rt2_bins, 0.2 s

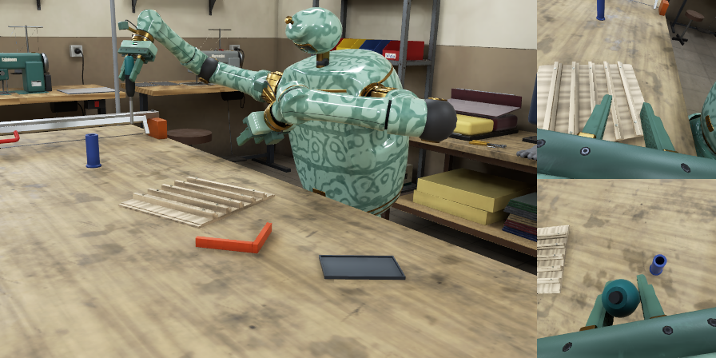R 589 -443 281, 52 30 -80, 50 -86 0, 29. L 512 130 173, 0 -85 -53, -100 0 -1, 40. Base. Camera 1255 1238 439, -57 -78 -26, -81 58 2

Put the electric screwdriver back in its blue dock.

0 137 125 128 128 128 128 252 128 128 128 128 128 128 162 128 128 128
